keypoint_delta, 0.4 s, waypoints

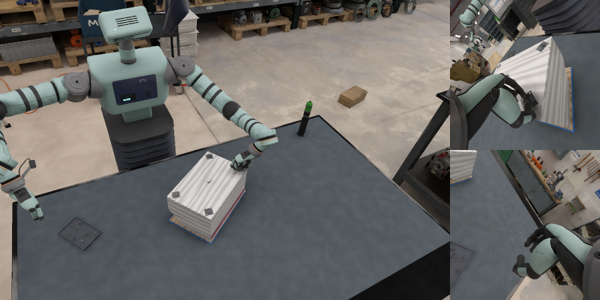R -566 879 581, 0 100 0, 71 0 -70, 12, tips 14 23 91, 14 57 91, 6 37 62. L 116 984 915, 0 100 0, 96 0 28, 5, tips 15 -27 90, 15 -52 91, 6 -38 53. Base. Camera 1151, 4 69 72, 100 -5 0

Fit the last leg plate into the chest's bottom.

R500500500497500503503500497t500501500i500500500m500500500 L500504500497500499507500502t501495498i501505498m500500500 B500500500
